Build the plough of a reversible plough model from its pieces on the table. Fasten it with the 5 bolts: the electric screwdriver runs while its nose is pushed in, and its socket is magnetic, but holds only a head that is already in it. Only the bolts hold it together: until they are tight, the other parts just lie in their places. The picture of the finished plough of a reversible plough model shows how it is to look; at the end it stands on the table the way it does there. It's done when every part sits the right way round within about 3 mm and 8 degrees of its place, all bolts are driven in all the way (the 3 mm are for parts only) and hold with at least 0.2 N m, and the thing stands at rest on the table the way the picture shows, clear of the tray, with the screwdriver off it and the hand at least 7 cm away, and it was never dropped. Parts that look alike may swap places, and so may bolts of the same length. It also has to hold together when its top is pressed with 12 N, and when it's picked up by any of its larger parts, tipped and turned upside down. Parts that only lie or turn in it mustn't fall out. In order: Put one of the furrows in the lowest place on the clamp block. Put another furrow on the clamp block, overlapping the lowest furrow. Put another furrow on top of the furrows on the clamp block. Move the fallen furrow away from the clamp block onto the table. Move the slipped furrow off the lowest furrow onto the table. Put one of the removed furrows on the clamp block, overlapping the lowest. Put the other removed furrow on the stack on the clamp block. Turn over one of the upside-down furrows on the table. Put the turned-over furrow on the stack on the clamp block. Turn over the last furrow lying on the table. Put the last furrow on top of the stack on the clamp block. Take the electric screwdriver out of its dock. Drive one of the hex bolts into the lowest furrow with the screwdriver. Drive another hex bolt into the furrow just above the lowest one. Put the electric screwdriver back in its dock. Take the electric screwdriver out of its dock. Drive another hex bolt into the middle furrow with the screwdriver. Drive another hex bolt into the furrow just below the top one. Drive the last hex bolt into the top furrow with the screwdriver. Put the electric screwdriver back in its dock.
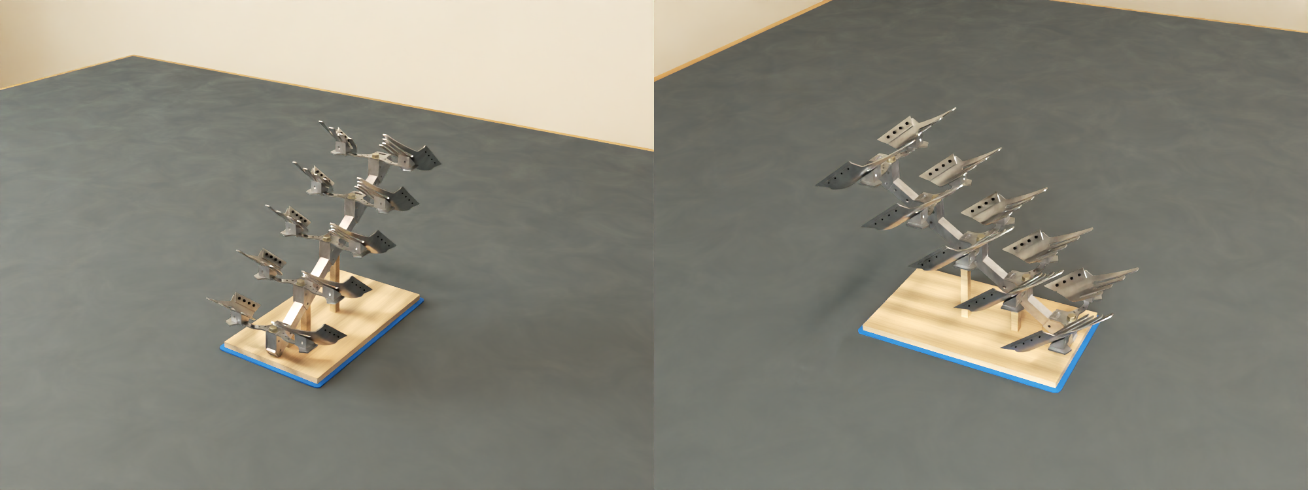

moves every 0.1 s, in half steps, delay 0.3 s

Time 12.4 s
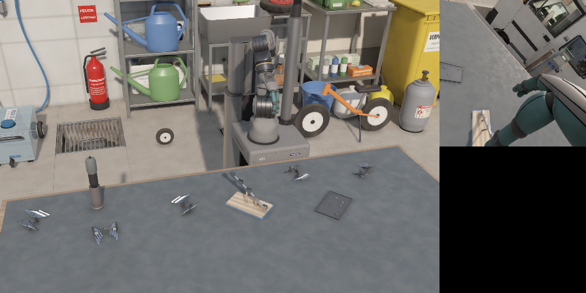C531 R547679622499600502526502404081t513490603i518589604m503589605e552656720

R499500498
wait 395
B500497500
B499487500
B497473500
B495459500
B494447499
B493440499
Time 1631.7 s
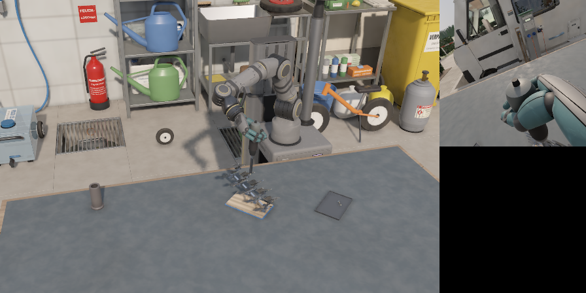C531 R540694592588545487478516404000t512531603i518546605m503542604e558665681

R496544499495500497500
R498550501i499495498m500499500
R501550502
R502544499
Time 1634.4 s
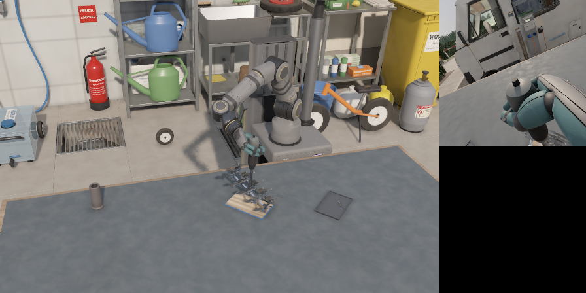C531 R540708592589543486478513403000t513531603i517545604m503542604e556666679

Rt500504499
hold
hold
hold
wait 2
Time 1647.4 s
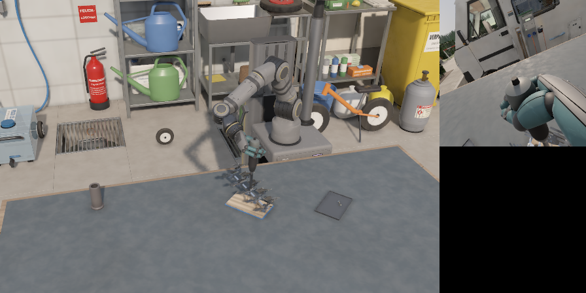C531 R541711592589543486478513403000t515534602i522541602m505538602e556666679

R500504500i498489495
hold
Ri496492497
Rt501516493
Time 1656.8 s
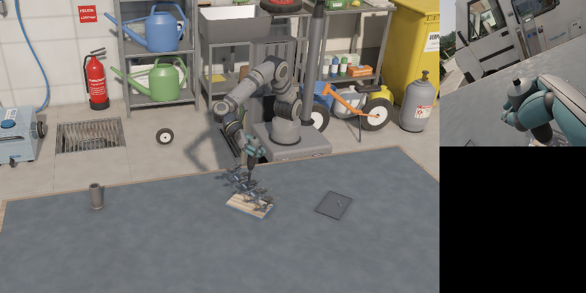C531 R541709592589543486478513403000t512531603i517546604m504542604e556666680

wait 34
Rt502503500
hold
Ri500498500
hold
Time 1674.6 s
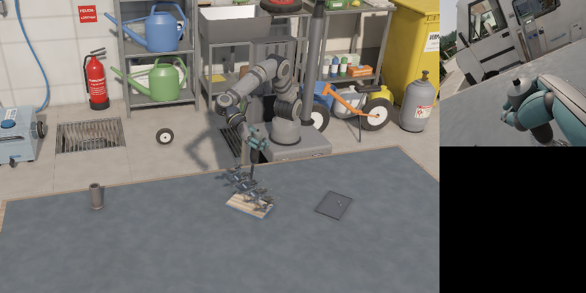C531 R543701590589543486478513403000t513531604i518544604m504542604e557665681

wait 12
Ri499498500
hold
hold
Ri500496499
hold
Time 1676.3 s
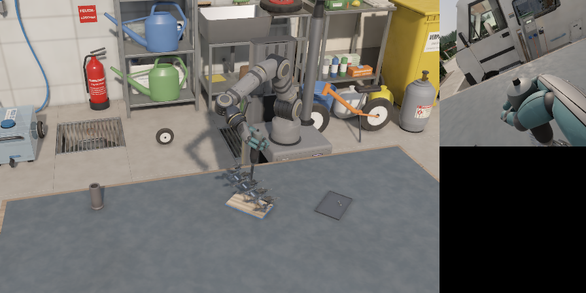C531 R543701590589543486478513403000t513532603i518545604m504542604e557665681

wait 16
R500492500
R502484499
R501464498t501502500
R501446498
R499422498
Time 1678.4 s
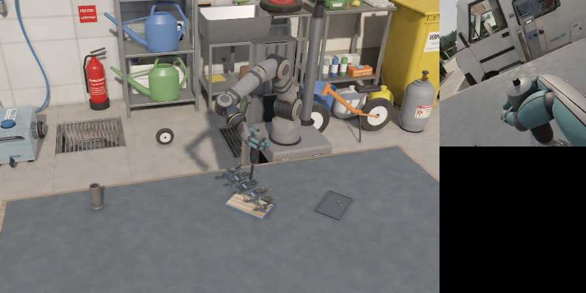C531 R543701590589543486478513403000t513532603i518545604m504542604e557665681

R500406500
R507400502500498500500t501504499
R516408504500494500500
R533432507500488500500
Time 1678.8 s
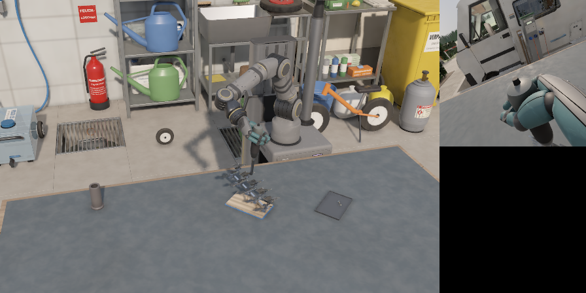C531 R543694590589543486478513403000t513530604i518545604m504542604e558664682

R553462510500482500500
R570494514499474498500
R583520516501470498500t501503499
R592536518501466498500
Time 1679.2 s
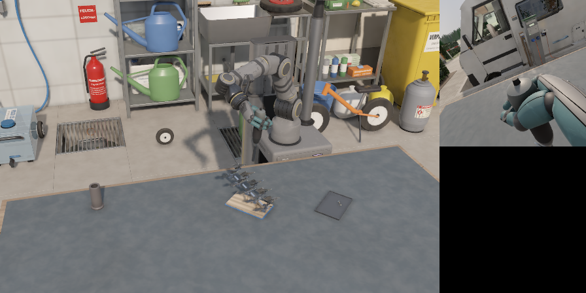C531 R545680591589543488480514403000t513531604i518545604m504542604e558664682

R599542520501466498500
R601544522499464498500
R601544522499464498500
R603544521499464498500
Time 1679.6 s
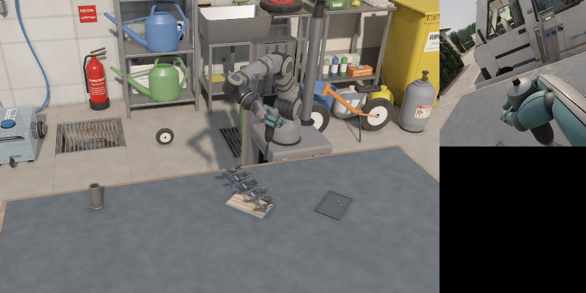C531 R557681594591542501495514401000t513531603i518545604m504542604e561662683

R603544521499466498500
R603546519501466498500
R600546518501466498500
R598546516501464498500
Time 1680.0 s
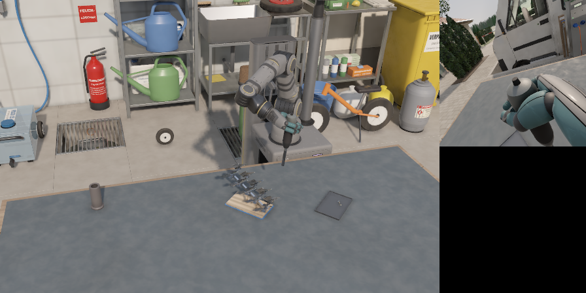C531 R573688598590540519514513402000t513531603i518545604m504542604e564661684

R598544516499464498500
R601544520499464498500
R603542521499466498500
R602544524499466498500
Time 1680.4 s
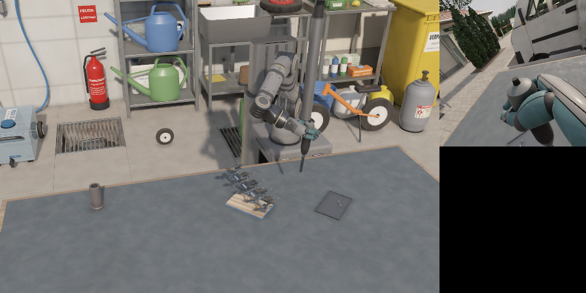C531 R589695601585538535533513406000t513531603i518545604m504542604e566662682

R602544524499466498500
R598548523499466498500
R593550522499468498500
R580558517499474498500
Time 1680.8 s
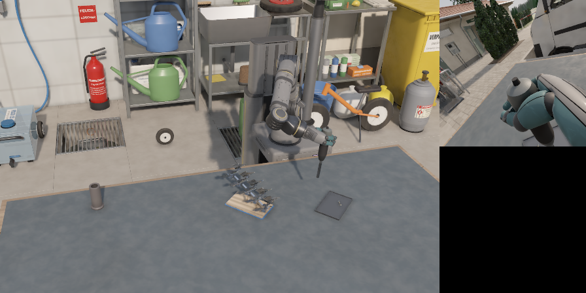C531 R605702605577537551550513415000t513531603i518545604m504542604e569663678

R566564513500480500500
R544568509500486500500t500502500
R524568506
R509556502498496501500
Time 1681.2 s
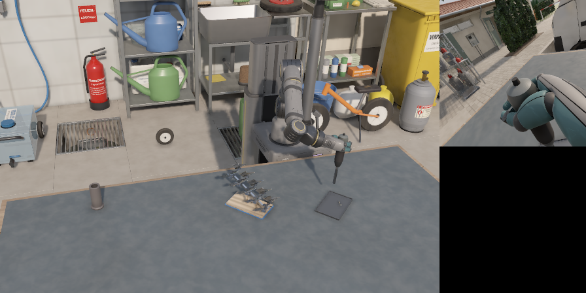C531 R620710609568536564565512425000t513531603i518545604m504542604e571666673

R502540499t501503499i500497499
R499522498t501504499
hold
R498502501
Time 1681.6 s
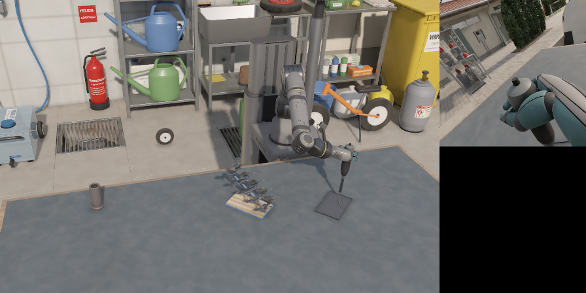C531 R625721611564536568570512429000t513530604i518545604m504542604e572669668

hold
hold
hold
hold
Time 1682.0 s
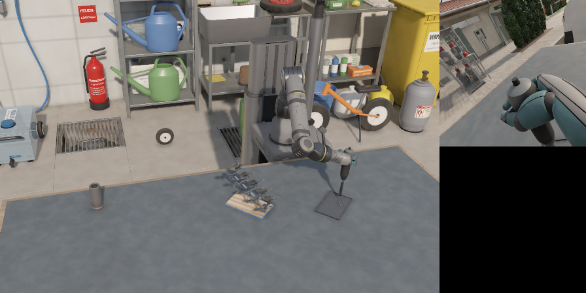C531 R626724611563536568570511429000t513531603i518544604m504542604e572670666

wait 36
Rt502503500
hold
hold
hold
hold
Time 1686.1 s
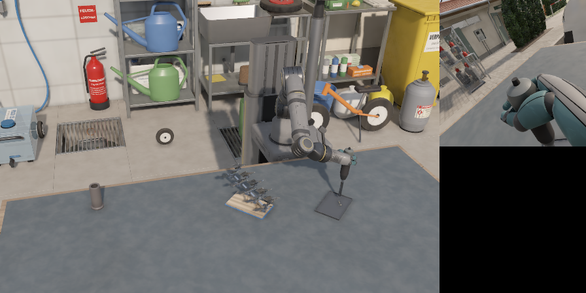C531 R625724611563536568570511429000t513531603i518544604m504542604e572670667

hold
Rt500504499
hold
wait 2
Ri499497499
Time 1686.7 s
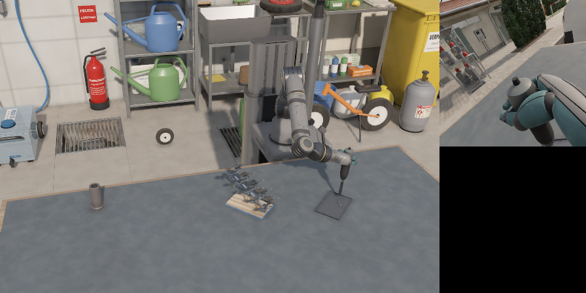C531 R625724611563536568570511429000t514531604i518545604m504542604e572670667

hold
hold
hold
hold
hold
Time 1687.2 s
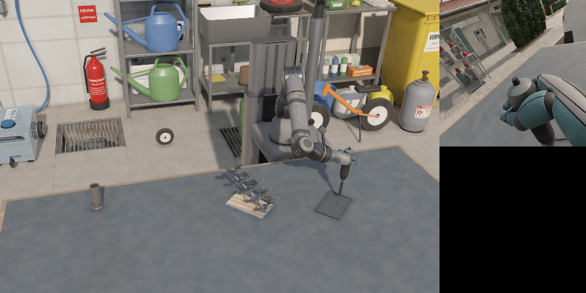C531 R625724611563536568570511429000t513531604i517545604m504542604e572670667

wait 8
Rt500503499
hold
hold
hold
hold
hold
hold
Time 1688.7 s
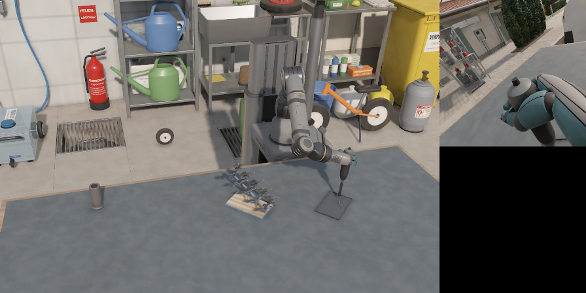C531 R625724611563536568570511429000t513531603i517545604m504542604e572670667

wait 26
R499498498
R501500496
R504502491
R506506484
R507508481
R507508481
R505506486
hold
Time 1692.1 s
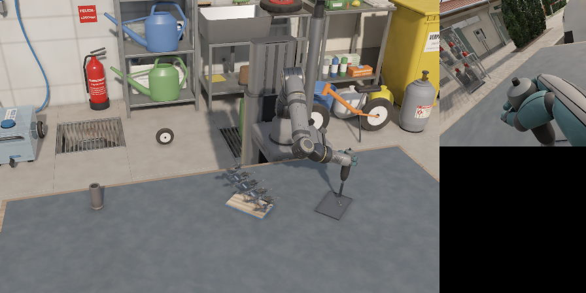C531 R626725610563536568570511429000t513531603i517545604m504542604e572671666

R501500496
hold
hold
hold
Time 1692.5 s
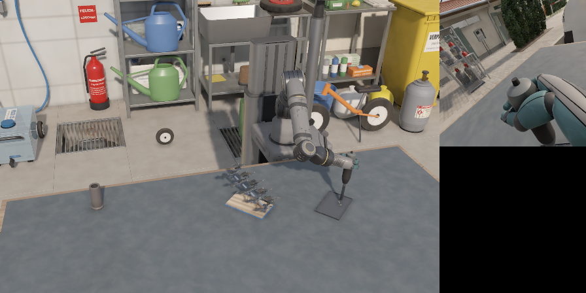C531 R627726607563536568570512429000t513531603i517545604m504542604e572673663

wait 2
R500500500
R500504500
R500508500
R500510500
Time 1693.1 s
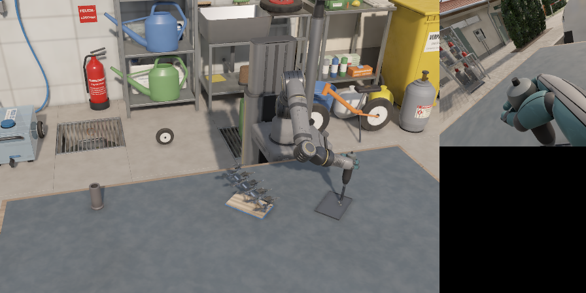C531 R627726607563536568570511429000t513531603i517545604m504542604e572673663

R498510501
R498510501
R498510501
R498510501
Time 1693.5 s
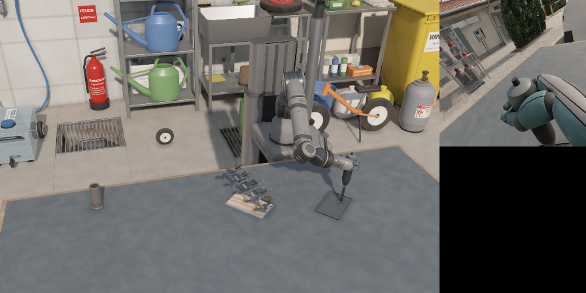C531 R627727607563536568570511429000t513531603i517545604m504542604e572674663

R500498500
hold
R500496500t499502499
hold
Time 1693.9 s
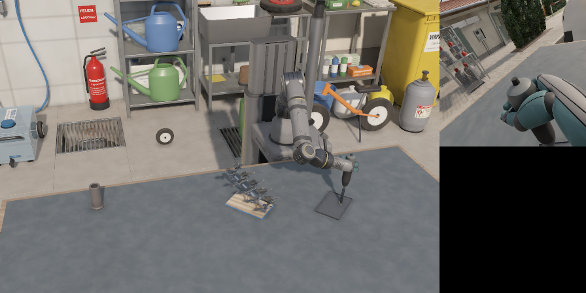C531 R627729607563537568570511429000t513531603i517545604m504542604e572674662

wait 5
R498496501
hold
R500496500t501502500
R500496500
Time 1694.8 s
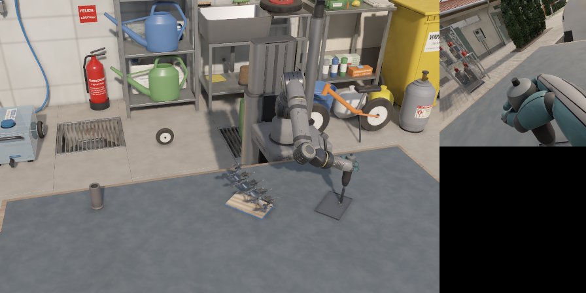C531 R627729607563536568570511429000t512531603i517544604m504542604e572674662

hold
Rt501503500
hold
hold
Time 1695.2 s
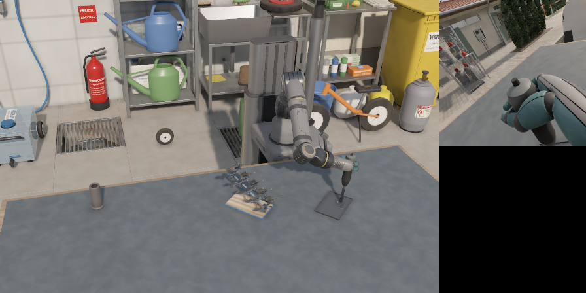C531 R627728607563536568570511429000t512531603i517544604m504542604e572674663

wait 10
R498496501
R496496501
R492496502
R490498501
R487498499
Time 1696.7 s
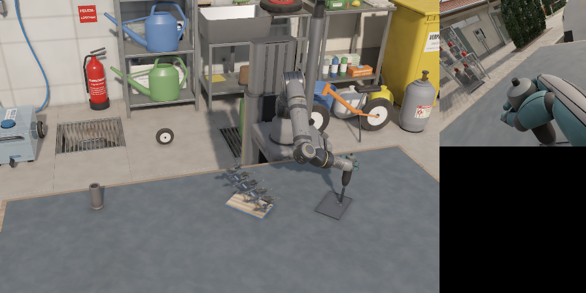C531 R627728607563536568570511429000t512531604i517545604m504542604e572674663

R489498497
R489498497
R489498497
hold
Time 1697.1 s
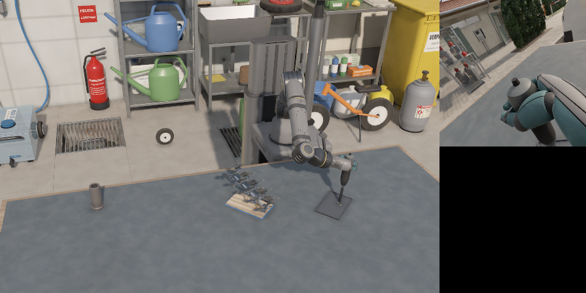C531 R626728607563536568570511429000t512531604i517545604m504542604e571674663

hold
R500496500t502504499
R502494501
R501486502500500500500
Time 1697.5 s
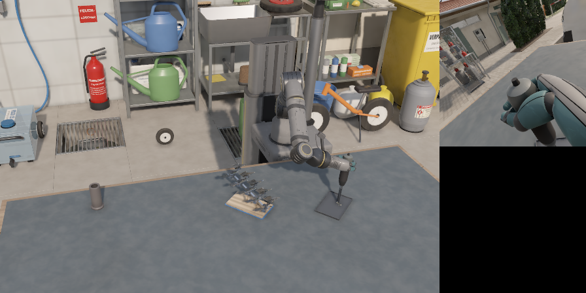C531 R624728607563536568570511429000t512531604i517545604m504542604e571674663

R499480502501500498500t501503499
R492476502503502495500
R490476503504502493500
hold
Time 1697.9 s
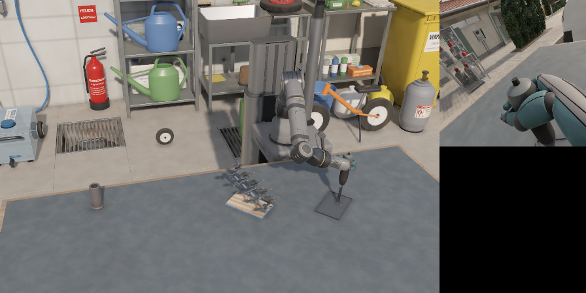C531 R624727607563536568570512429000t513531603i517545604m504542604e571674663

R494490502
Rt500502500
hold
hold
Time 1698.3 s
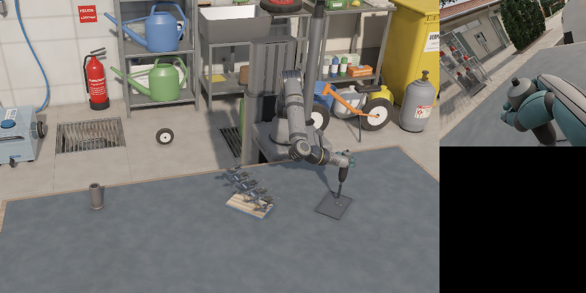C531 R623724607565533568569511429000t513531603i517545604m504542604e570673664

hold
Rt501504499
Ri500498499
hold
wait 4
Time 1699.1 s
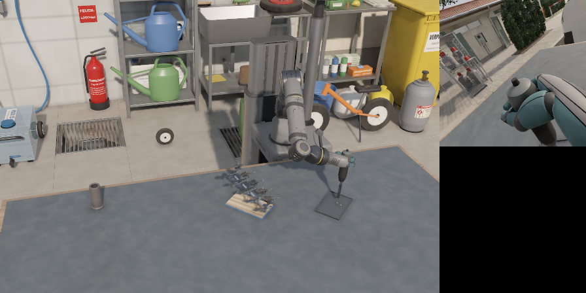C531 R623724608565532569570511429000t513532603i517545604m504542604e570673664

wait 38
Rt500503500
hold
Rt500503499
hold
hold
hold
Rt501502500
hold
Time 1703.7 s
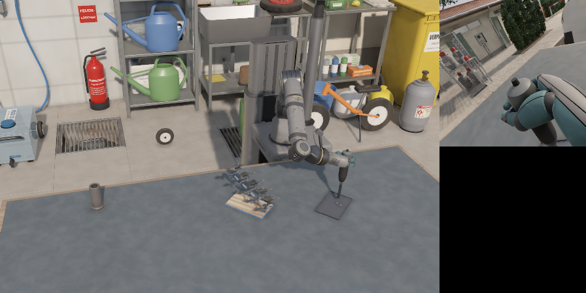C531 R623724608565532569570511429000t512532603i517545604m504542604e570673664

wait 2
Rt501503499
hold
R501500498
R504502493
R511504487
R517506479
R518508476
R517512479
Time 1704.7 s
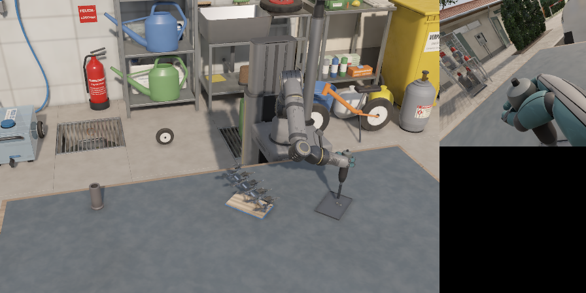C531 R623724607565532569570511429000t512532603i517545604m504542604e570673664

R510512485
R506512492
hold
R500504500
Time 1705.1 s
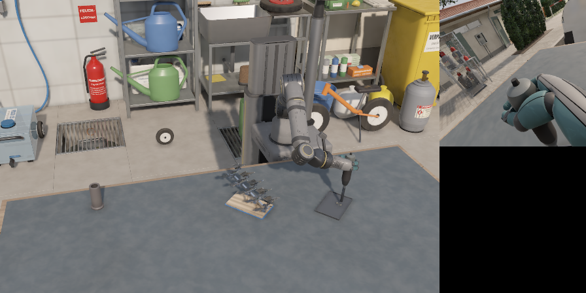C531 R626725604565532569570511429000t512532603i517545604m504542604e571676661

hold
hold
hold
hold
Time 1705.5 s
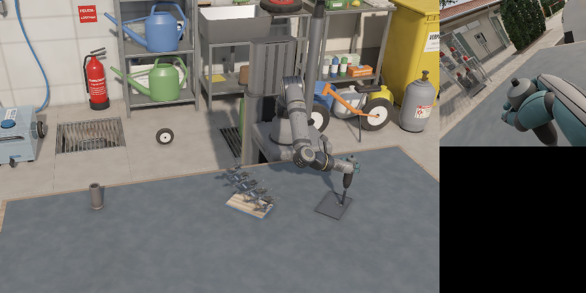C531 R627727603565532569570511429000t512532603i517545604m504542604e571677659

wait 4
Rt502502500
hold
hold
Rt501503499
hold
R498498499
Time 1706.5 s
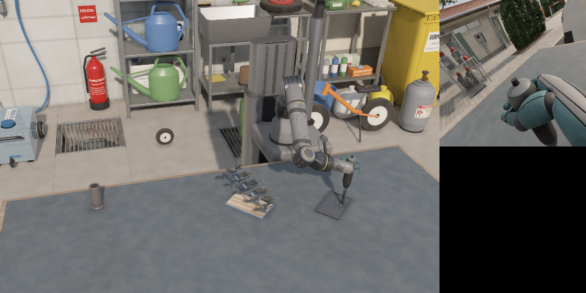C531 R627727603565532569570511429000t513532603i517545604m504542604e571677659

R497498497
R494498493t500502500
R493498491
R493498490
R495498489
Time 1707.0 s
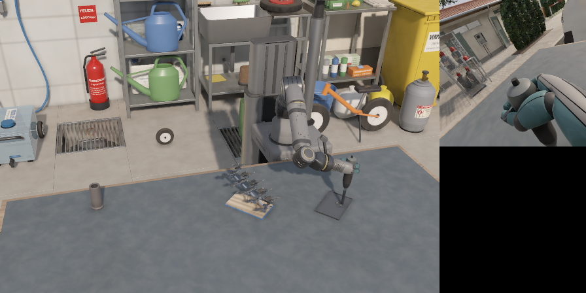C531 R627727603565532569570511429000t513532603i517545604m504542604e571677659

R495498489
R495498491
R495498491
R493498491
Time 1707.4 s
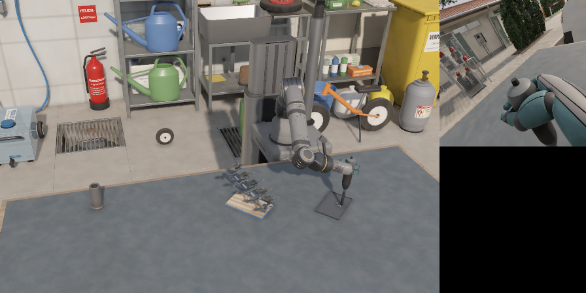C531 R626727601565532569570511429000t512531603i517545604m504542604e571678658

R492498492
R490498493
R490498493
R490498494
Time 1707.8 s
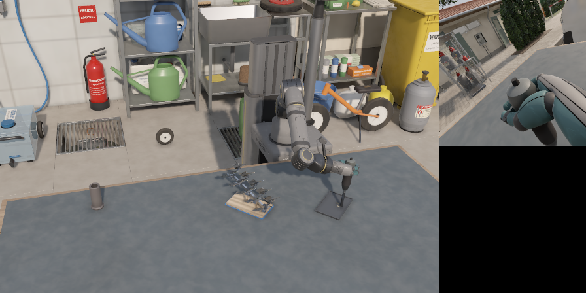C531 R625727600565532569570511429000t512531603i517545604m504542604e571680657

R490498494
hold
R498498499
R501496502
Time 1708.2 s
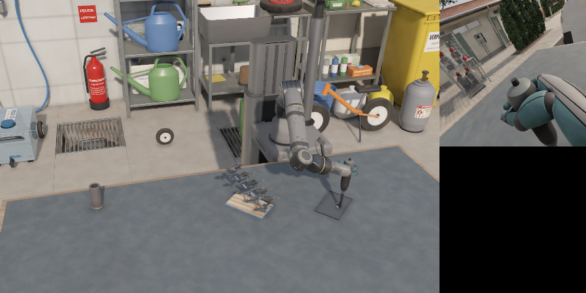C531 R624727599565532569570511429000t512531603i517545604m504542604e570680657

R502492501t501503499
R500486506
R495480512500502500500
R491478519502502499500
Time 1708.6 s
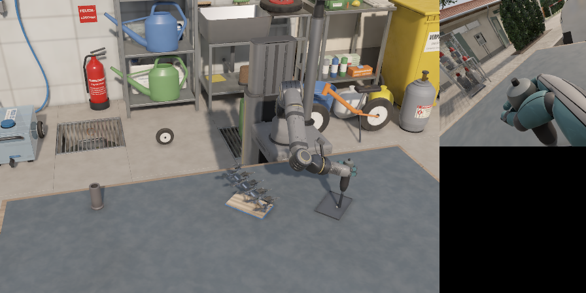C531 R623727598565532569570511429000t512531603i517545604m504542604e570681657

R487480522503502497500
R489484522
hold
hold
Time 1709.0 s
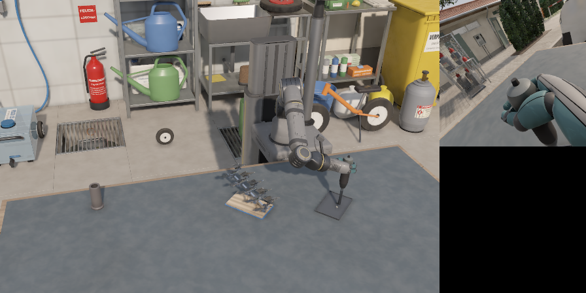C531 R623725600566531568569511428000t513532603i517545604m504542604e570679658

hold
hold
hold
hold
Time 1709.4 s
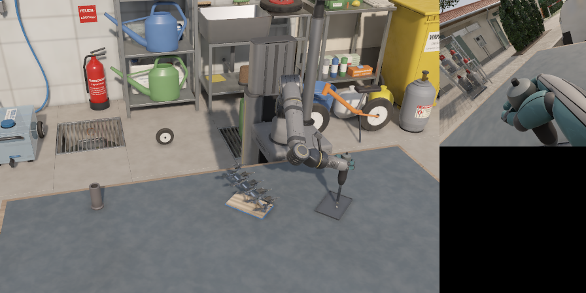C531 R622723603567530568569511428000t513532603i517545604m504542604e569676660

hold
hold
hold
hold
hold
hold
Rt500502500
hold
hold
Rt501503499
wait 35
Rt501502500
hold
hold
hold
hold
hold
